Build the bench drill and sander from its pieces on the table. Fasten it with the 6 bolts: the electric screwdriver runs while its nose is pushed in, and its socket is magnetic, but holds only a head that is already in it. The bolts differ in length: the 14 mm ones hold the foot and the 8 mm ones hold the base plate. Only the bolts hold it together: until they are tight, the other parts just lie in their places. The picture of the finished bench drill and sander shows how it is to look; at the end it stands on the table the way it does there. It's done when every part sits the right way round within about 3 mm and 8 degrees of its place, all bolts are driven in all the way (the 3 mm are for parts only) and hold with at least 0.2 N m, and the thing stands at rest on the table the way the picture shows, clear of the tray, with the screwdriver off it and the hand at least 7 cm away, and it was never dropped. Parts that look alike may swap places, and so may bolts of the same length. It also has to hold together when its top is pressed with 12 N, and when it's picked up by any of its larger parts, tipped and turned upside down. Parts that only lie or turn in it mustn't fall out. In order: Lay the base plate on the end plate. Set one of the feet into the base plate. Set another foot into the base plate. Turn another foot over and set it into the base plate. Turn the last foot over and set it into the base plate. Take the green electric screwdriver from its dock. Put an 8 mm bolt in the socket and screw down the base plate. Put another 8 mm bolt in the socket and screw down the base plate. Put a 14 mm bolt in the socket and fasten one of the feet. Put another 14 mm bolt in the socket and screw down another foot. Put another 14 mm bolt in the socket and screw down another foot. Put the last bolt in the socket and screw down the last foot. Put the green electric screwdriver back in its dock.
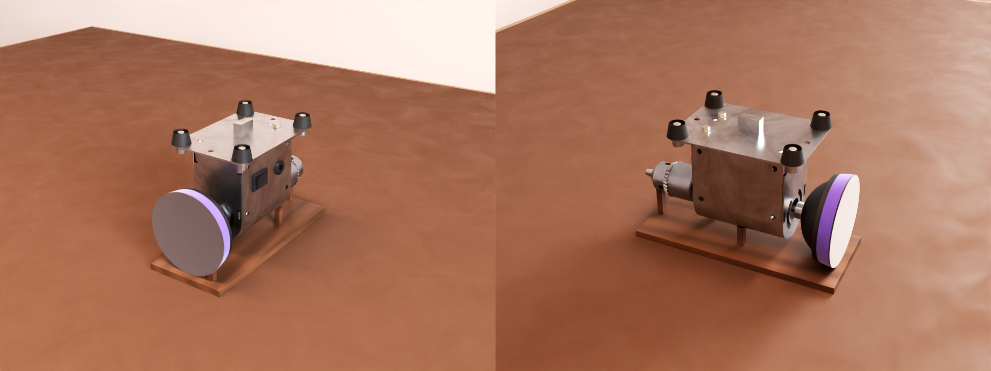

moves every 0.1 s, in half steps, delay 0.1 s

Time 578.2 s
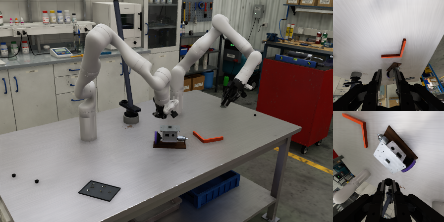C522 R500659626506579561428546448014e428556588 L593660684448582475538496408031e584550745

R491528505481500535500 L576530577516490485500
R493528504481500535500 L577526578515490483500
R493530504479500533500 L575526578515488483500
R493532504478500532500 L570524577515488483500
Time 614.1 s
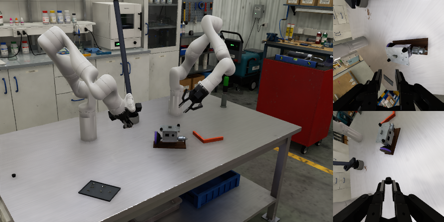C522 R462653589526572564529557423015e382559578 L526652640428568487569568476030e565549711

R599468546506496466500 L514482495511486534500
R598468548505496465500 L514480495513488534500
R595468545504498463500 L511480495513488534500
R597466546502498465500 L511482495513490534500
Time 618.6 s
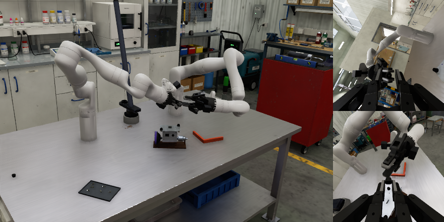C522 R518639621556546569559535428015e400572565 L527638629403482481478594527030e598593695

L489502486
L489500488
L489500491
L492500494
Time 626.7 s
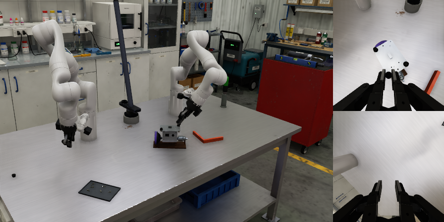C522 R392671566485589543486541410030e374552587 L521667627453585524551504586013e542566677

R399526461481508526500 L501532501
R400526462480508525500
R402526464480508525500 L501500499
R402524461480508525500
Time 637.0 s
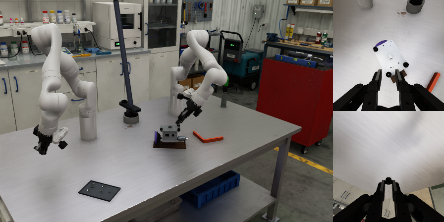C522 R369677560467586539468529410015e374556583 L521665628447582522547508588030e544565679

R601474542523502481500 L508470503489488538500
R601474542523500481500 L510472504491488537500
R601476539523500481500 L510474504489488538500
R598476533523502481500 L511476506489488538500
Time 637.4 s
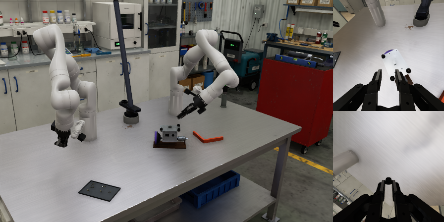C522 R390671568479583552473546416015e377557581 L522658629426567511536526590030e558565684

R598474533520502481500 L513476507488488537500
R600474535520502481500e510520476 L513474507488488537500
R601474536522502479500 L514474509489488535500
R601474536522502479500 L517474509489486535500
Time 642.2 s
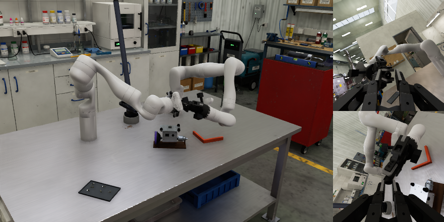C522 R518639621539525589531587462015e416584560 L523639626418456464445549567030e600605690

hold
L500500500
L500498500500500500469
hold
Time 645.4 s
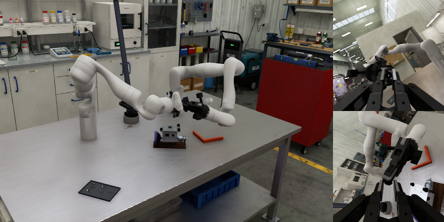C522 R518639621539525589531587462030e417585560 L523639625417456464445549567014e599605689

hold
hold
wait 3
R490498493 L508500512501500499500
R478496480500500500479 L518502524503500497500
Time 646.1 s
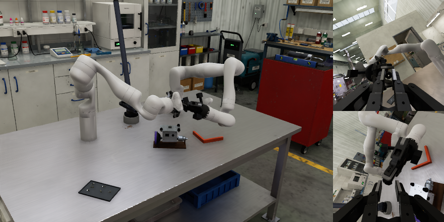C522 R518639621539525589531587462030e417585560 L523639625418456464445549567014e599605689

R458498459499502501500 L516508529509502489500
R443502446496502507500 L498514524516508479500
R432510438490504515500 L484516518520508472500
R432516438485504522500 L476520515523508469500
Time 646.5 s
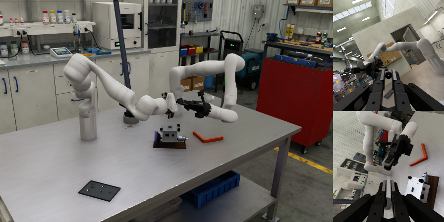C522 R508639612540528587527587460009e407580560 L524641631413468463452549573014e598594694

R433522439482506528500 L470520515523508469500
R436526442479506531500 L470520512523506469500
R438528443479508531500 L470522512523504467500
R435526443479510531500 L470522512525504468500
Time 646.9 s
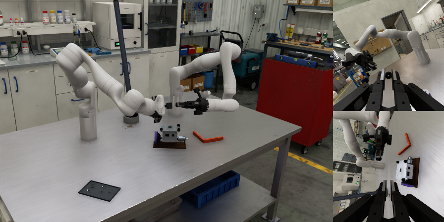C522 R496643600537544582511585449009e403572565 L519644633407490464464545582014e591581695

R435528441478512529500 L473520512525504468500
R439530439478512529500 L473520512525504468500
R439532439478512529500 L474520514523502467500
R439528436478512526500e491472528 L471522513522502468500
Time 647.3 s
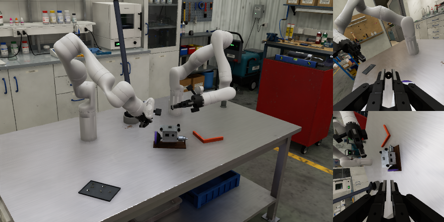C522 R482650588532563571488577437009e399563572 L513649636407518468476537590014e578565698

R439528436477514525500 L471522513522500468500
R441532438477516525500 L470522512525500468500
R440528443477516525500 L473520512523498467500
R438522446477516525500 L471520513523498467500
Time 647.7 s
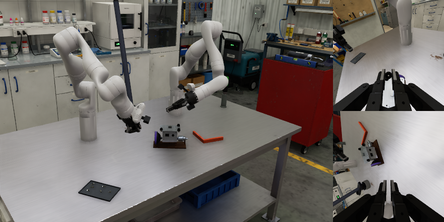C522 R468657573525580554465560428009e398556579 L506655639415547474484524596014e558551702

R438520443475518523500 L474522514523498467500
R439524439474518522500 L477524511523498467500
R441526435475518521500 L483526508521496467500
R443524435474518519500 L484528510519496465500e419480508
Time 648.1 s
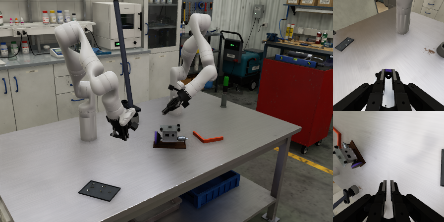C522 R454662560517591537447540425009e398551586 L500660641430569483486510598014e542544705

R442526436474520519500 L487532507519496465500
R441526438473520518500 L491538503519494468500
R438528438473520518500 L494544503513496476500
R438524435471520516500 L497544503
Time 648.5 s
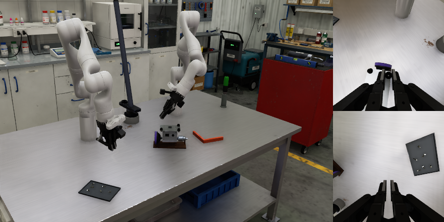C522 R441668547508598518432519429009e399548590 L498668642448585491484500599014e529543703

R441532438476518512500 L497530503502500496500
R439544445481514509500e495506491 L499514501
R456550465487508507500
R483548485
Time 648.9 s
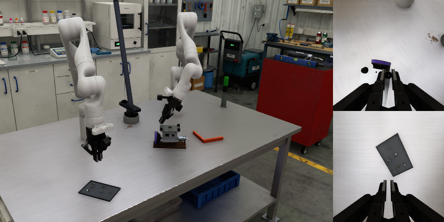C522 R430674535502600503424503435009e399548589 L498673643451587492483499599014e529544701

R501532499
L500498500
R501502501
R501500501
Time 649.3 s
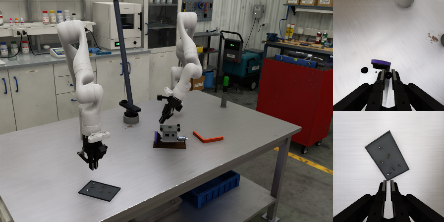C522 R428681533500600500423501436009e399550587 L498673643451587492484499599014e529544701

hold
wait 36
R500496500 L500502500
R500480500 L499506499
R503464497500498500500 L499508496
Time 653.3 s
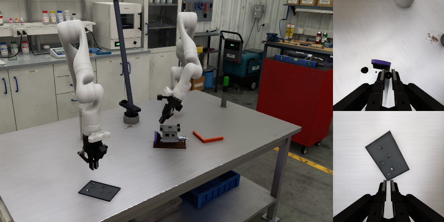C522 R428680534500600500423500436009e399550588 L498673643451587492484500599014e529544700

R506458494500486500500 L500510497
R507464496500474500500 L501510499
R507476493500468500500 L500508500
R510488493500464500500 L499504499
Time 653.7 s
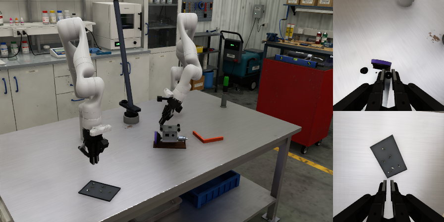C522 R429673533500600500429500429009e398548590 L498675642451587492484499599014e529545699

R512500492501464501500
R514504489500464500500 L500502500
R516512488501462499500
R517516483500462500500
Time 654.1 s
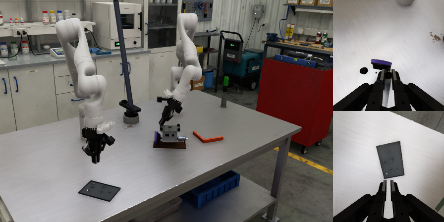C522 R431672531500600500451500413009e397549588 L498675642451587492484500599014e529546699

R522524482500464500500
R526528484500464500500
R524528482500464500500
R524528482500464500500
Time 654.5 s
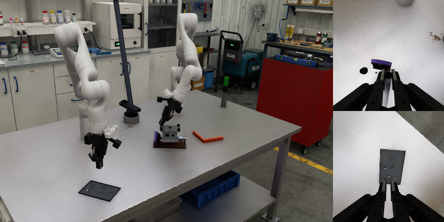C522 R436677527500600501480501402009e398556580 L498675642451587492484500599014e529546699

R522528482500464500500
R517532486500462500500
R513534488499464499500e494530470
R512536489499464499500
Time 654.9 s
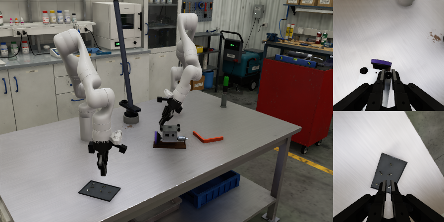C522 R440682524500600501504501400009e399560575 L498675642451587492484500599014e529546699

R510542490500466500500
R513544493500470500500
R509544497500482500500
R503538497
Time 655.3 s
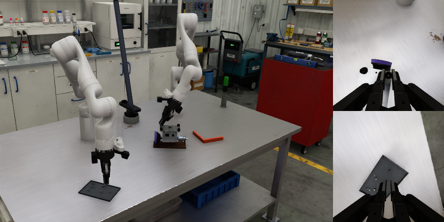C522 R443692522500600501530501405009e398568568 L498675642451587492484500599014e529546699

R500524500
R500508500
hold
hold
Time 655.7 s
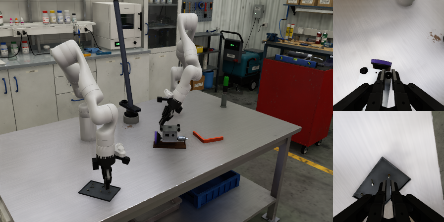C522 R443696522500600501531501405009e399570567 L498675642451587492484500599014e529546699

hold
hold
hold
hold
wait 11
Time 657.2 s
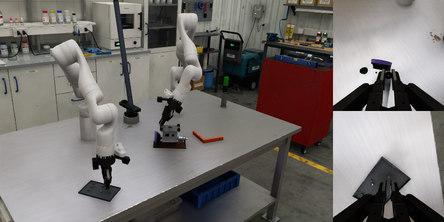C522 R443696522500600501531501405009e399570567 L498675642451587492484500599014e529546699

hold
hold
hold
hold
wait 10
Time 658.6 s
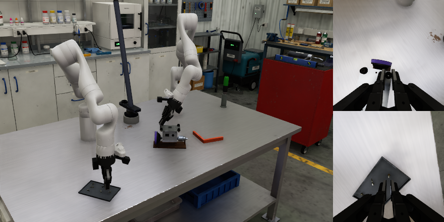C522 R443696522500600501531501405009e399570567 L498675642451587492484500599014e529546699

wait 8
R500502500 L500500500500500500516
R499510499
R499520499
R499524499
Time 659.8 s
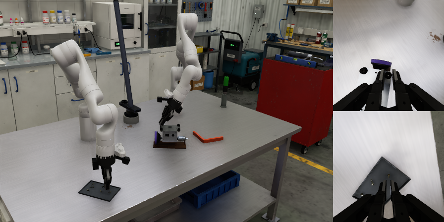C522 R443698521500600501531501405009e399571566 L498675642451587492484500599030e530546699

R500520500
R500516500
R500512500 L497494500
L497478500
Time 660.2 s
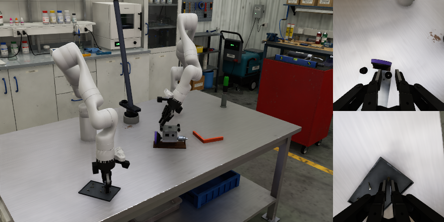C522 R443702521500600501531501405009e400573565 L498675642451587492483499599030e529545699

R500502500500500500491 L501456504500502500530
L517434517501506499500
L530430537502512496500
L551450559503522494500
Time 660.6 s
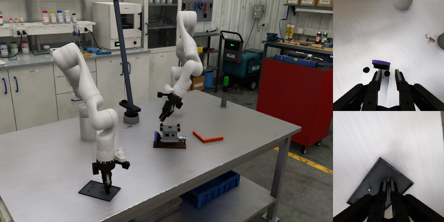C522 R443702521500600501531501405001e400573565 L498667644451587493485499599030e529542705

L563476578504530493500
L574490584506534494500
L576494588507536493500
L574494589509536495500
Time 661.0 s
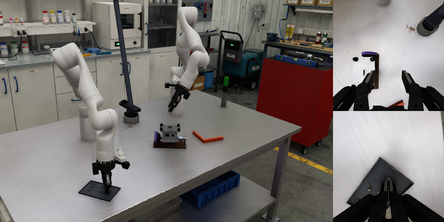C522 R443702521500600501531501405002e400573565 L511659659455589504505498600060e531538714

L570494591507536496500
L572496589507536496500
L573498588509538497500
L576498585511538497500
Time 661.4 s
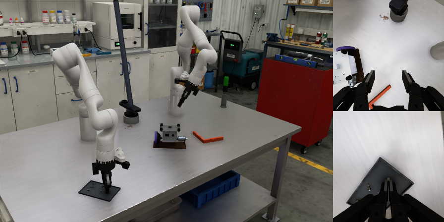C522 R443702521500600501531501405002e400573565 L528658680461590520533493594060e535536720

L577496584510536499500
L577492584511536500500
L574490587511536500500
L570492588511536503500
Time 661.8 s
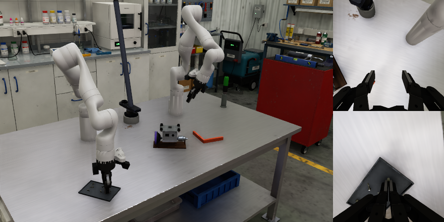C522 R443702521500600501531501405002e400573565 L542657695468589533554488584060e538536721

L567492588511536503500e507500504
L567492588514534503500
L569492586513534505500
L573494588514534506500
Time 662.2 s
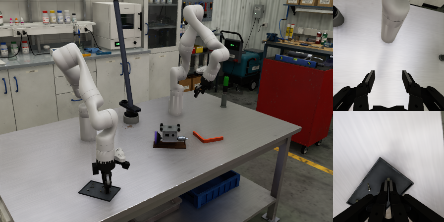C522 R443702521500600501531501405002e400573565 L559654716477584548575484564060e541535724

L573494588514536506500
L573490588515534507500
L572488587515534507500
L573492585517534509500
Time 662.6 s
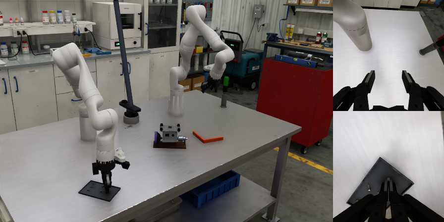C522 R443702521500600501531501405002e400573565 L574652734485578560589484543060e545536725

L572494584518532510500
L569494584518532510500
L567492585517532512500
L570494585517530512500
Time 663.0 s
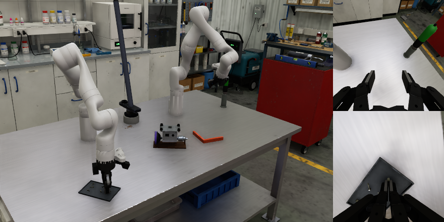C522 R443702521500600501531501405002e400573565 L589651752494570571597488519060e550537725

L570496585518528513500
L572498587518528513500
L567502588515524510500
L553514588513518507500
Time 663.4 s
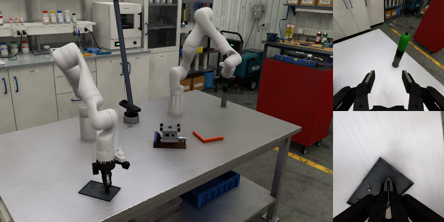C522 R443702521500600501531501405002e400573565 L602650768501562579600496501060e556539725

L538524580508512503500
L523528561504506502500
L510524540
L504516518
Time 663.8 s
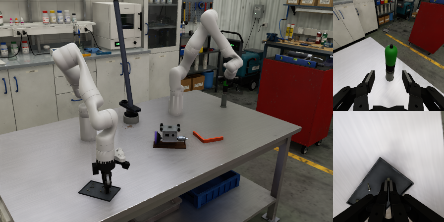C522 R443702521500600501531501405002e400573565 L611654784505557582600500493060e564542725

hold
hold
hold
hold
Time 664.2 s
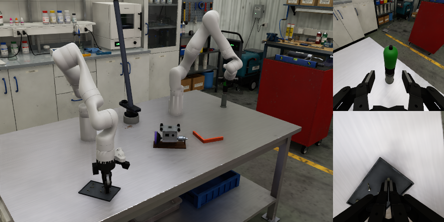C522 R443702521500600501531501405002e400573565 L612656787506557582600500492060e566543725

hold
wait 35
L501502504
L504506513
L505512526
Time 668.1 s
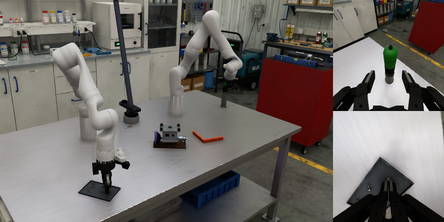C522 R443702521500600501531501405002e400573565 L612656787506557582600500492060e566543725

L505520534
L505526540
L506528541
L505526537
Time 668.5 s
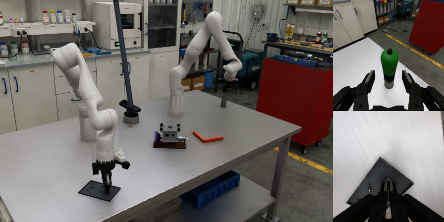C522 R443702521500600501531501405002e400573565 L613661795506557582600500493060e572546726

L504520527
L504512516
hold
hold
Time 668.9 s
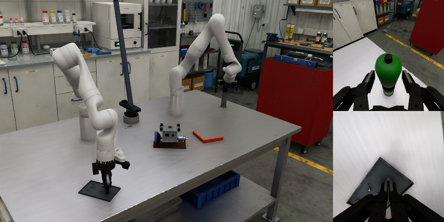C522 R443702521500600501531501405002e400573565 L614664800506557582600500493060e575548726

L500500500500500500460
L500500500500500500460
L500500500500500500460
L500500500500500500460
L500500500500500500466
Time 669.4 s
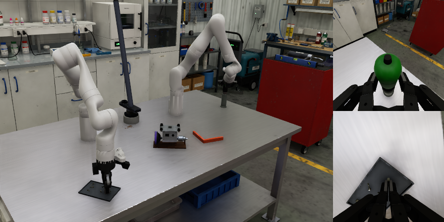C522 R443702521500600501531501405002e400573565 L614664800506557582600500492034e576548726

hold
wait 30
R500500500 L500498500
R500484500 L501482499
R501462501 L503458500
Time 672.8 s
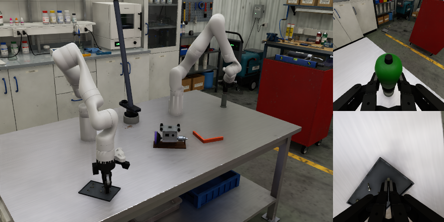C522 R443701522500600501531501405002e400572565 L614663800506557582600501493034e575548727

R507436507504496493500 L507428499
R512428519512494486500 L506408500
R513438529517494478500 L500396497
R518450536520492472500 L492396491499498499500
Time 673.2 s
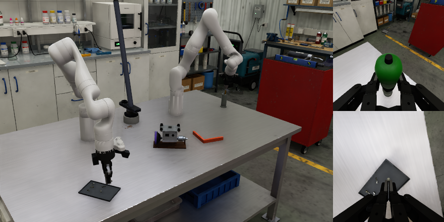C522 R445689524507600506534503406002e395568568 L615648800506557582600500492034e565541732

R520466547522490471500 L474406475497494497500
R527476554523490469500 L454420458494488497500
R531482564523490469500 L435446443493482496500
R530484569521490469500 L419470436489476494500
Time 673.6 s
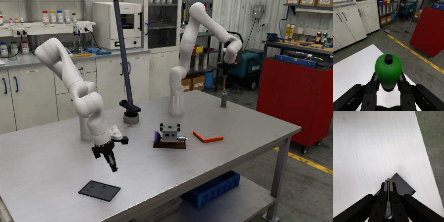C522 R450682535526594522542509410002e382569568 L608630793503561580600498498034e547533741

R531484570521492469500 L412488432489474494500
R528486570522492468500 L415496429487472495500
R531488570521492467500e434550486 L418498429487470495500
R532488571519492468500 L420496430487470495500
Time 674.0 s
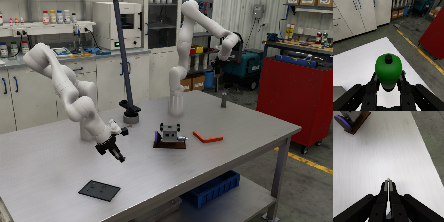C522 R456678549544582537550512414002e370575567 L589627779492568573598494517034e536530745

R535488572519492468500 L418496429489470497500
R535488569518492466500 L417496425489470497500
R534490570518494466500 L418496420489470497500
R534488570518496466500 L420496419490470498500
